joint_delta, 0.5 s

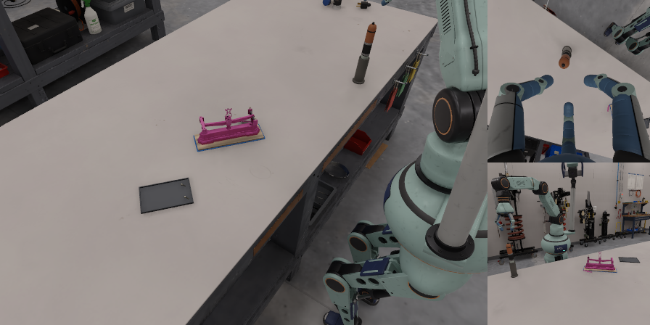R joints 52 34 59 7 81 -143, 373 -466 332, 0 0 -100, 1 100 0, 55, tips 0 -36 147, 31 18 146, -31 18 147. Torso joints 253. Base. Camera -11 782 836, 41 -55 -73, -80 -60 -1

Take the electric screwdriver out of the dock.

R501513559502429489501t500500500i500500500m500500500 B500500500
